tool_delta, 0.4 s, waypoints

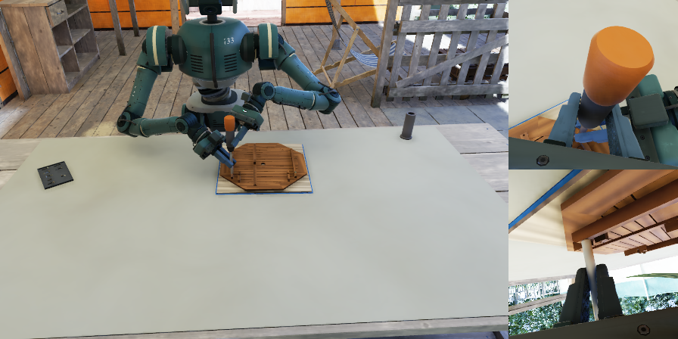R -90 723 1130, 74 53 -42, 49 1 87, 10. L -88 636 1131, -54 58 -61, -75 0 66, 29. Base. Camera 793, -1 55 83, 100 1 0

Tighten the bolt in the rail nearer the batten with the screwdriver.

R500499500501500501491 L497499501500499500519
